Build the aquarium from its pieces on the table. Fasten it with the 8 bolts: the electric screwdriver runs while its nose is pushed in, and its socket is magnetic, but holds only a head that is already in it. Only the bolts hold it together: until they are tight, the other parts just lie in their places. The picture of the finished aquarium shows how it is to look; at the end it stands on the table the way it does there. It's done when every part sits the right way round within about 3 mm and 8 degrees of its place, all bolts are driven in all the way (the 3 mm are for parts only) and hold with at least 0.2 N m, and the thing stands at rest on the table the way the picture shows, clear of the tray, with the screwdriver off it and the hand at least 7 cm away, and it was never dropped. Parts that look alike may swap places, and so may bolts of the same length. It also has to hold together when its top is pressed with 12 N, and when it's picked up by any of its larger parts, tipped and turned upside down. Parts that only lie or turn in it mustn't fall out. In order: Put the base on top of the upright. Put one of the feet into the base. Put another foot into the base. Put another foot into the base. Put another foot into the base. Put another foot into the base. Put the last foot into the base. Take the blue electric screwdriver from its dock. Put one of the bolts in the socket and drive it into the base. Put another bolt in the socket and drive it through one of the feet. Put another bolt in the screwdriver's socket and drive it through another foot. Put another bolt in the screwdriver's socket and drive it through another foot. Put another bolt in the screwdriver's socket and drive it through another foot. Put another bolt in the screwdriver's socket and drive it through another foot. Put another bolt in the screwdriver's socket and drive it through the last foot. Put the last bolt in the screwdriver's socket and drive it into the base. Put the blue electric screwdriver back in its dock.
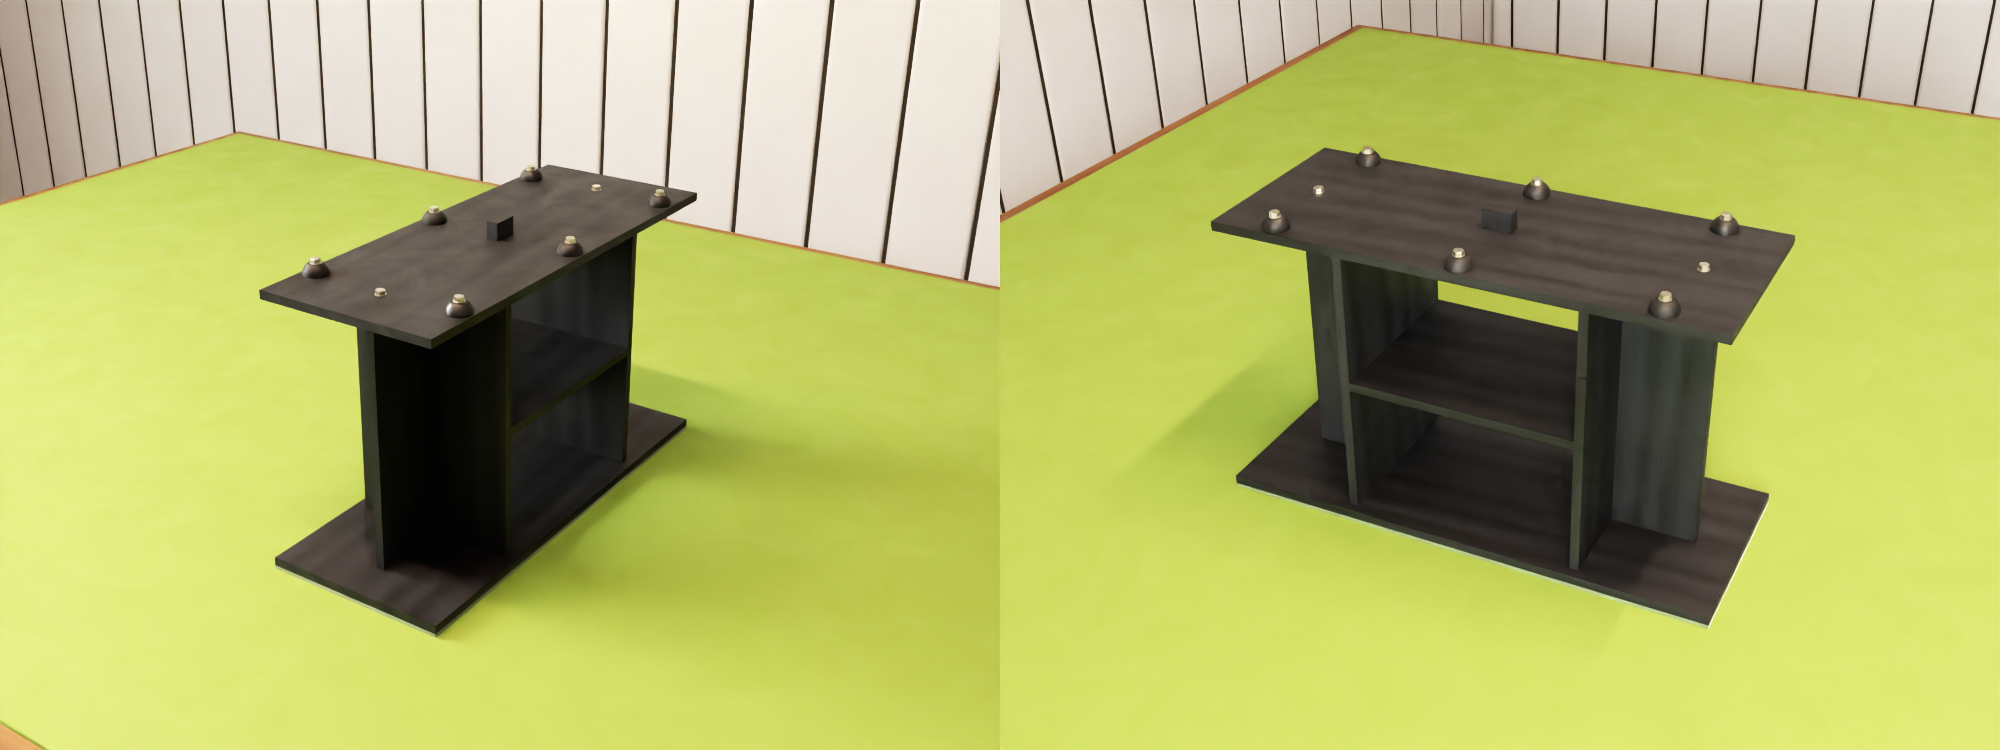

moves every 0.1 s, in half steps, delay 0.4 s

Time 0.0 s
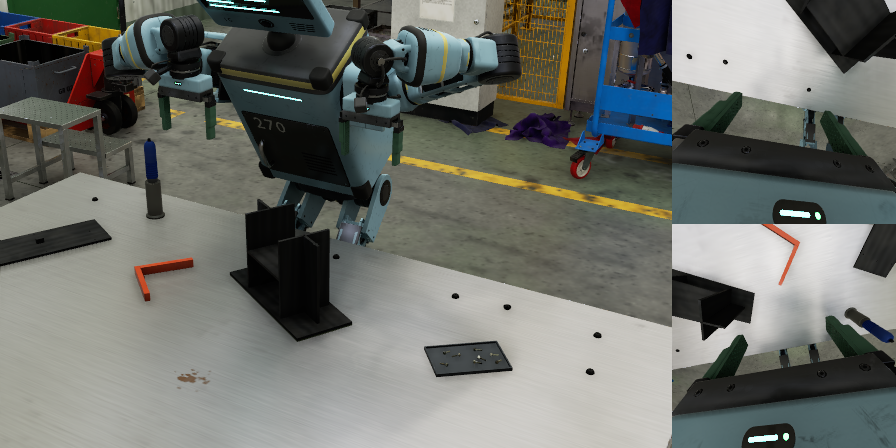C525 R422664715500600500414500551110e378637771 L521670693500600500414500551110e590625726

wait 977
B502503500
B507509500
B513516500
B518522500
B522528500
B525532500
B526534500
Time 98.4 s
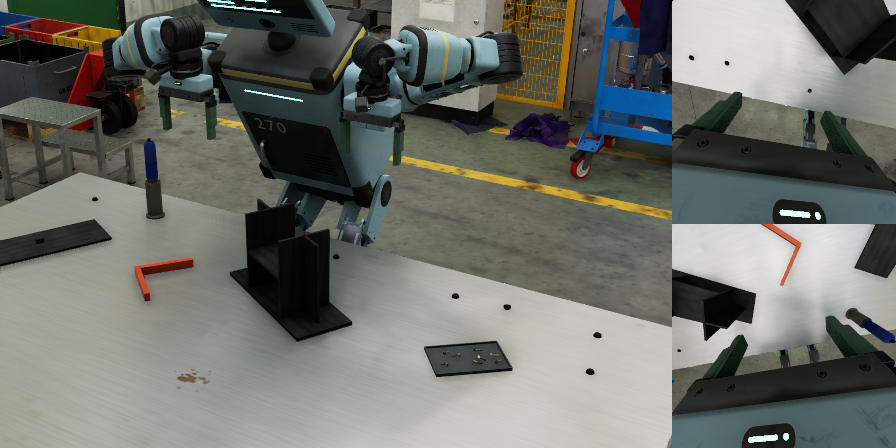C525 R424664711500600500414500551110e380637767 L522670690501600500414501551110e591625722

B526533500
B525531500
B522527500
B518523500
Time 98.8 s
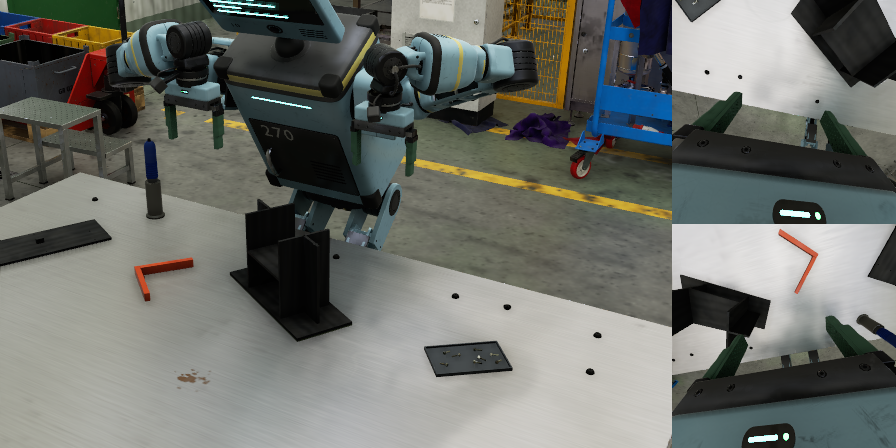C525 R429664698500600500414500551110e384637756 L527670676500600500414500551110e596625711

B513517500
B508510500
hold
hold
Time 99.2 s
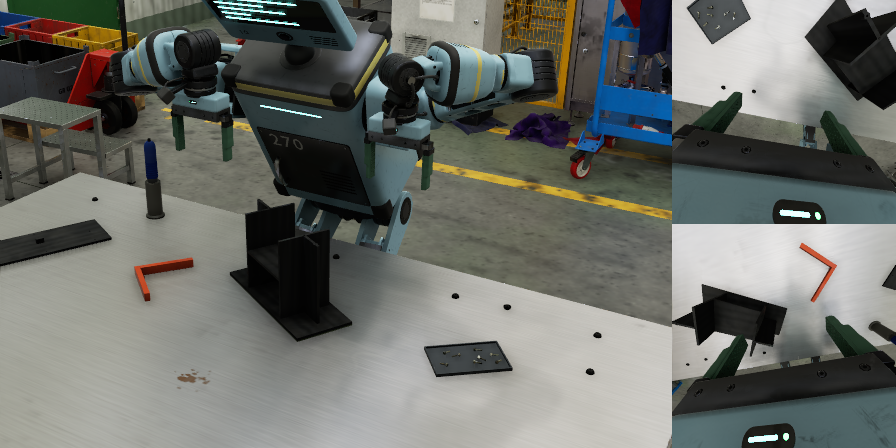C525 R436664680500600500414500551110e391637737 L534670659500600500414500551110e603625692

hold
hold
hold
hold
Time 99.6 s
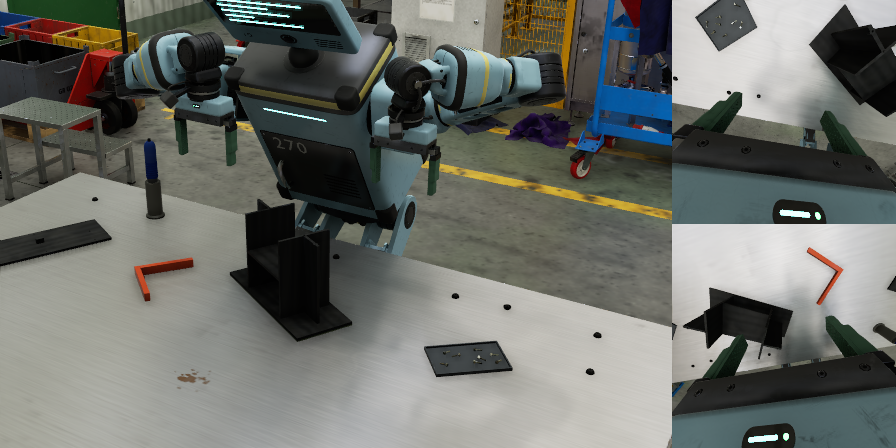C525 R437664677500600500414500551110e393637734 L535670656500600500414500551110e604625688

hold
hold
hold
hold
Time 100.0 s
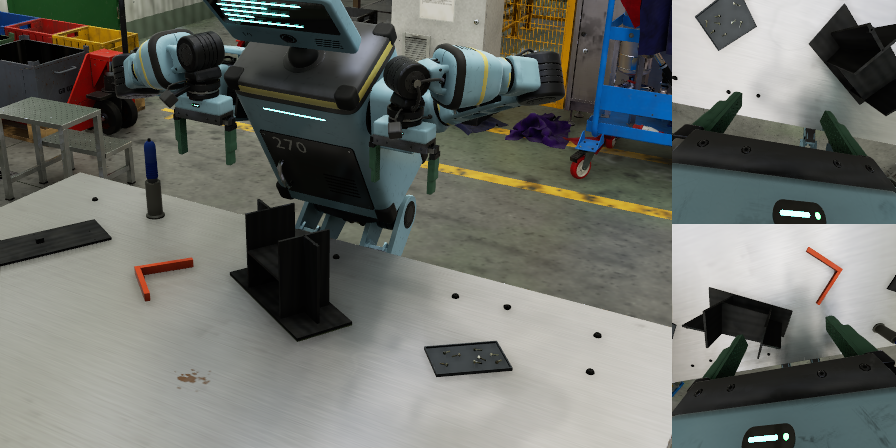C525 R437664678500600500414500551110e392637734 L535670656500600500414500551110e604625689

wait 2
R502500500500500498500
R504502499499502496500
R508502500501504494500
R515502501500504490500e495498503
R520502500499506484500
R522504500500508480500e491500508
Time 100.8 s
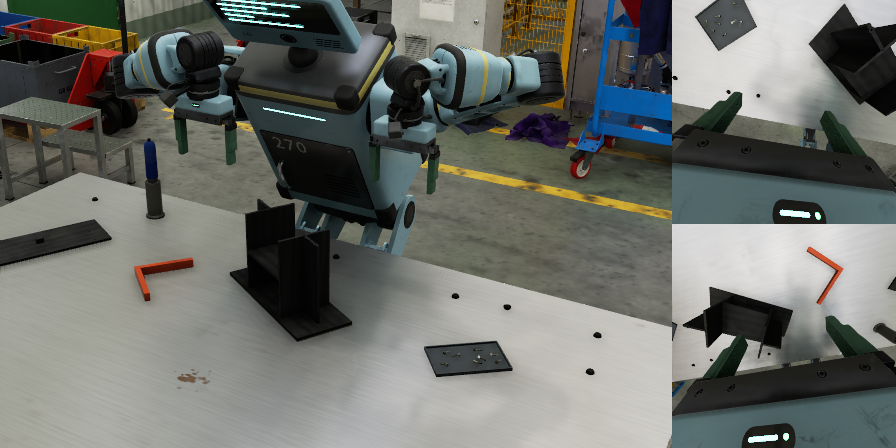C525 R437664678501600500414501551110e392637734 L535670656500600500414500551110e604625689

R527506501502510477500
R533498502503514475500e489502506
R537490503504516469500e485498509
R539494502505518466500e484502511
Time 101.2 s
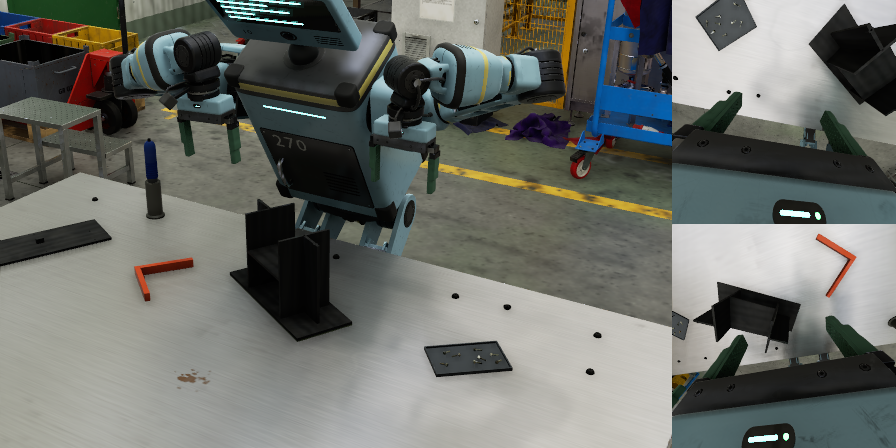C525 R441664678510599499417509554110e391638735 L535670656500600500414500551110e604624689

R541494500507520462500e484510511
R545478499508522460500e482504514 Le500500500
R545474501512526457500e480508512
R545464499515530452500e478506515
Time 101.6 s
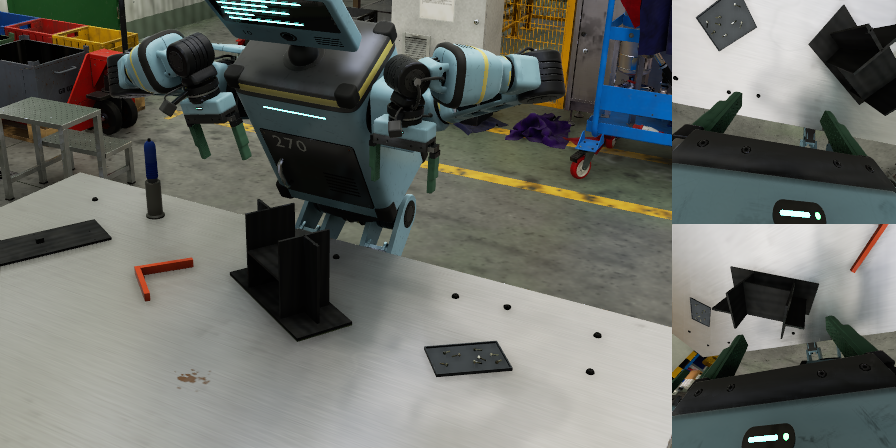C525 R449664678534594500428526565110e388639737 L535670656501600500414500551110e604625689

R540464494520532449500e477512517
R536452489524534446500e477510517
R530442486527536444500e477510519 Le500500500
R520436480531540441500e476512521
